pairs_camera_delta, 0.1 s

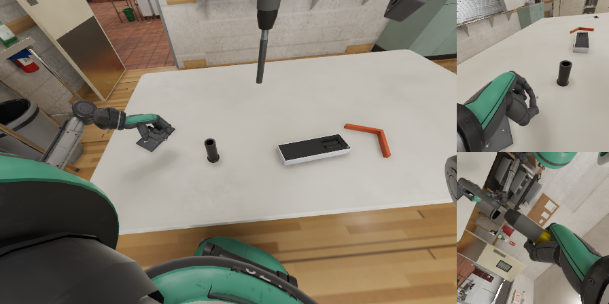R 13 -267 174, -57 -59 58, -81 53 -25, 0, tips 37 65 102, 20 35 71, 5 34 70, -9 31 65, -22 30 62. L -222 -43 547, 47 68 56, -61 71 -36, 0, tips 18 -39 106, 19 -52 108, 6 -44 70, -10 -40 62, -21 -40 57. Base. Head 20 46. Camera 498, -5 -58 -81

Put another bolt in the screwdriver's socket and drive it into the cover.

R: position x=+0 y=+0 z=-1 rotation rx=-0.3 ry=+0.2 rz=-0.1 thumb thumb_x=-3 thumb_y=+5 thumb_z=-3 index index_x=+2 index_y=+8 index_z=-15 middle middle_x=-1 middle_y=+11 middle_z=-13 ring ring_x=-1 ring_y=+12 ring_z=-14 little little_x=-1 little_y=+8 little_z=-17 | L: position x=+33 y=+5 z=-29 rotation rx=-6.1 ry=+6.5 rz=-5.5 thumb thumb_x=+0 thumb_y=+0 thumb_z=+0 index index_x=+0 index_y=+1 index_z=-1 middle middle_x=+0 middle_y=+0 middle_z=+1 ring ring_x=+0 ring_y=+0 ring_z=+0 little little_x=+0 little_y=+0 little_z=+0 | base forward=+0 left=+0 turn_left=+0.0
